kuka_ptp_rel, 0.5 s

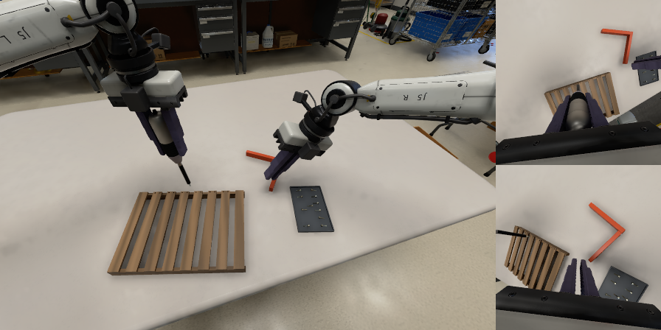R joints 101 31 -116 89 -60 50 28, 502 -55 89, 0 44 -90, 28 -86 -42, 10. L joints 99 40 -88 93 -79 96 48, 479 182 203, -3 -6 -100, -11 -99 7, 36. Torso joints 312. Base. Head 1 48. Camera 149 2 519, 67 2 -74, 2 -100 0

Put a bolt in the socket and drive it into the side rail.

R: PTP_REL {A1 6.86, A2 -2.23, A3 -9.80, A4 2.04, A5 -0.11, A6 0.36, A7 37.33}
R: GRIP(9.8)
L: PTP_REL {A1 0.77, A2 -1.15, A3 -3.17, A4 0.85, A5 -0.85, A6 -0.18, A7 6.66}
L: GRIP(26.0)
SET_torso({t1 1.4})
